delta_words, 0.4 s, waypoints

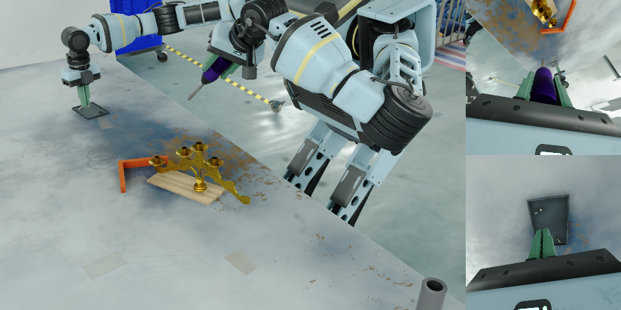R -474 645 1520, 2 100 -1, 68 -1 74, 2. L -36 376 1082, -47 70 54, -88 -44 -19, 36. Base. Camera 1442, 0 48 88, 100 -1 0

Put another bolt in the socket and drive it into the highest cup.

R right 107 up 45 near 109 tipnear 4 ccw 1 tipright 12 close 2 L up 1 tipaway 0 close 36
